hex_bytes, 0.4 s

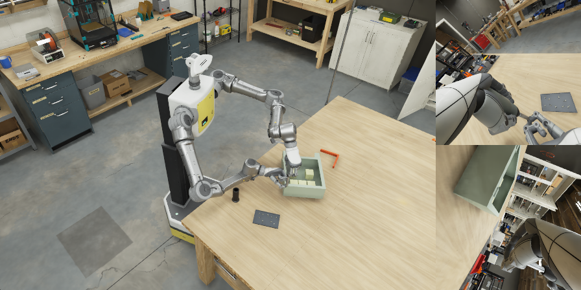R 368 1357 1122, 56 26 -79, 82 -4 57, 0, tips 19 46 122, 20 57 123, 7 48 69, -11 46 61. L 369 1233 1122, 2 100 8, -29 -7 95, 22, tips 15 -30 133, 26 -69 135, 7 -69 134, -11 -46 61. Base. Camera 1554, -1 68 74, 100 1 0

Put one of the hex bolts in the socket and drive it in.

7FF7FE7ED800800800FFF800800800800800800800800800800800800800800800800800800EEA800800800800800800800800800800800800800800800
